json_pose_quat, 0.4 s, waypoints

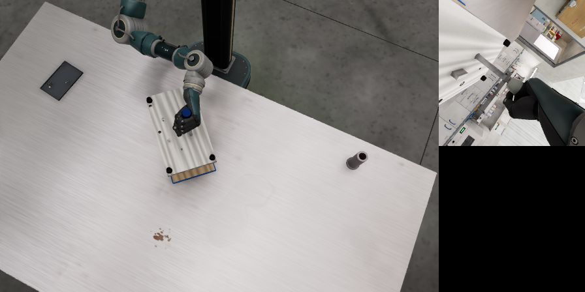R 609 187 276, 91 -41 -10, 40 91 -13, 0, tips 35 64 102, 20 38 67, 5 37 67, -9 33 63, -22 32 60. Base. Camera 885 477 1310, -28 -13 -95, -44 90 1
{"arm": {"position": [0.609, 0.187, 0.276], "rotation": [0.647, 0.110, 0.732, -0.183], "gripper": 0.000, "thumb": [0.035, 0.064, 0.102], "index": [0.020, 0.038, 0.067], "middle": [0.005, 0.037, 0.067], "ring": [-0.009, 0.033, 0.063], "little": [-0.022, 0.032, 0.060]}, "base": [0.000, 0.000, 0.000]}

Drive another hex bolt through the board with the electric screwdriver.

{"arm": {"position": [0.609, 0.187, 0.271], "rotation": [0.649, 0.109, 0.729, -0.188], "thumb": [0.035, 0.065, 0.101], "index": [0.021, 0.045, 0.058], "middle": [0.005, 0.045, 0.060], "ring": [-0.011, 0.041, 0.056], "little": [-0.023, 0.042, 0.048]}}
